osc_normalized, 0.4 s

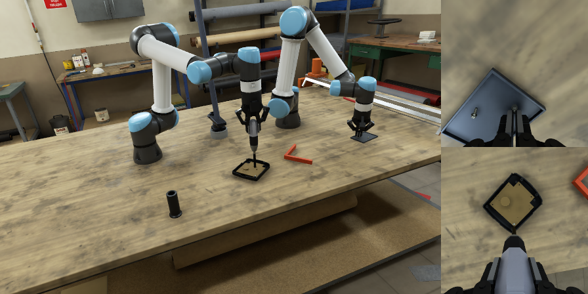R 501 -14 242, 0 1 -100, 20 98 1, 31. L 411 617 31, -16 12 -98, -64 -77 1, 2. Camera 1444 -449 684, -85 27 -45, 34 94 -9

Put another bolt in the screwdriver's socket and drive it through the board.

[0.002, -0.001, 0.001, 0.000, 0.000, 0.000, 0.49, 0.028, -0.083, 0.186, -0.067, 0.014, -0.056, 0.99]
